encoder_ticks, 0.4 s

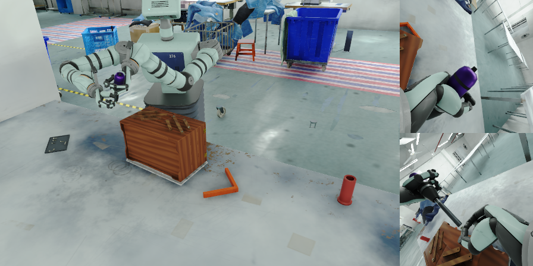R joints 72 66 -53 100 102 -27 97, 616 -92 275, 1 99 -15, 94 -6 -34, 0, tips 16 34 89, 16 45 90, 6 38 53. L joints 89 -2 -2 64 26 -87 166, 739 -70 387, 68 -73 -5, -50 -51 70, 0, tips 11 -37 96, 17 -27 97, 5 -37 69. Torso joints 180. Base. Camera 1683 390 750, -86 -13 -49, -13 99 -4
2867,2798,1446,3187,3208,1744,3147,0,16,34,89,16,45,90,6,38,53,3063,2025,2024,2771,2349,1059,3941,0,11,-37,96,17,-27,97,5,-37,69,180,0,0,2048

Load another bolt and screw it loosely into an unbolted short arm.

2869,2801,1447,3189,3209,1743,3149,0,17,44,83,18,36,85,6,38,53,3067,2029,2016,2774,2358,1051,3949,0,26,-52,90,21,-8,82,5,-36,62,179,0,0,2048
